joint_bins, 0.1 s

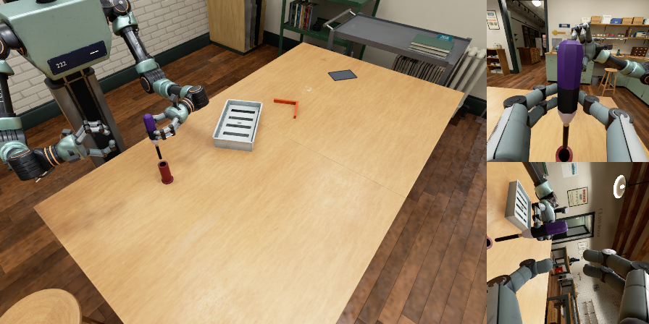R joints 20 24 93 108 -69 -59, 584 -156 316, 35 94 4, 11 -8 99, 40, tips 0 -29 129, 12 28 131, -12 28 131. L joints 30 -4 74 81 -85 15, 594 -24 250, 9 -99 -7, -100 -9 -1, 24, tips 0 21 145, 12 -21 146, -12 -20 146. Torso joints 689. Base. Camera 1319 -386 877, -45 52 -72, 76 65 -1

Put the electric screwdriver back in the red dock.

128 128 128 128 128 128 82 128 128 128 128 128 128 128 128 128 127 128 126 128 128 125 19 128 128 128 128 128 128 128 128 128 128 128 128 128
